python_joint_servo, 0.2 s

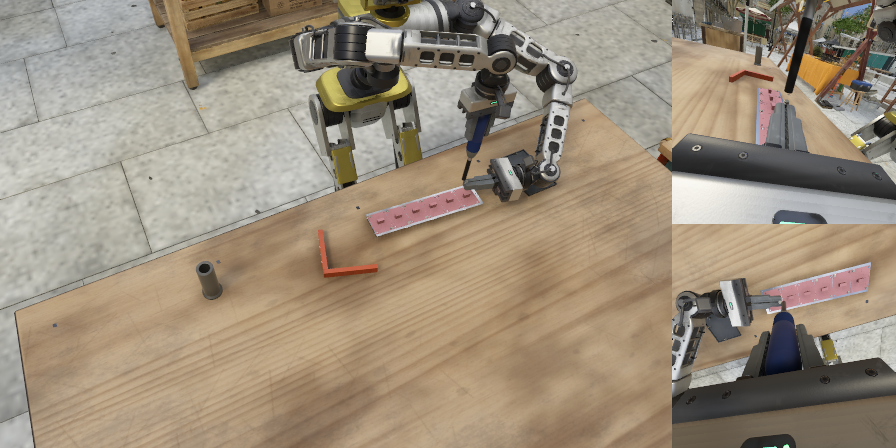R joints 126 -1 -107 69 -50 89 64, 434 53 1024, 0 0 -100, 0 -100 0, 32. L joints 63 45 -90 79 -5 65 -114, 438 71 839, -17 -99 0, -99 17 0, 2. Torso joints 298. Base. Camera 1167 -568 1876, -56 21 -80, 35 94 0
right.servo_j([2.204, -0.014, -1.864, 1.203, -0.876, 1.559, 1.113])
right.gripper.move(0.032)
left.servo_j([1.103, 0.792, -1.565, 1.384, -0.090, 1.136, -1.989])
left.gripper.move(0.002)
torso.move(0.298)
base.move(0.000, 0.000, 0.000)

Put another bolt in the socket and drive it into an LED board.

right.servo_j([2.205, -0.013, -1.863, 1.202, -0.876, 1.561, 1.113])
right.gripper.move(0.000)
left.servo_j([1.103, 0.786, -1.563, 1.398, -0.092, 1.117, -1.984])
left.gripper.move(0.005)
